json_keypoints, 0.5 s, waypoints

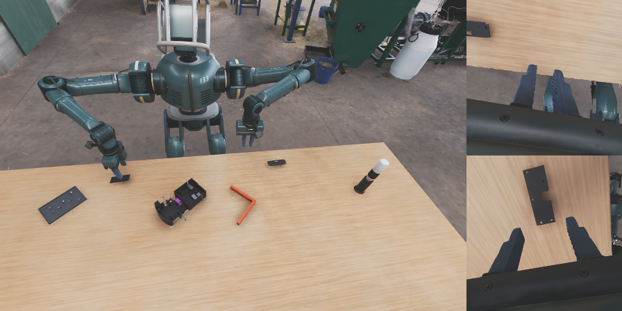R 368 -320 79, 0 1 -100, -100 9 0, 57. L 340 230 152, 0 0 -100, -10 -100 0, 21. Base. Camera 1005 12 863, -64 15 -75, 16 99 6
{"right": {"points": [367.7, -320.8, 199.2, 406.0, -323.4, 79.2, 329.4, -316.3, 79.2]}, "left": {"points": [339.9, 229.2, 272.4, 338.0, 209.1, 152.3, 342.1, 250.3, 152.5]}, "base": [0.0, 0.0, 0.000]}

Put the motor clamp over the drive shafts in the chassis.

{"right": {"points": [367.8, -317.9, 139.0, 398.6, -319.9, 19.0, 336.7, -314.1, 19.1]}, "left": {"points": [340.0, 229.1, 272.3, 338.0, 209.0, 152.3, 342.1, 250.2, 152.4]}, "base": [-0.1, -0.1, 0.000]}
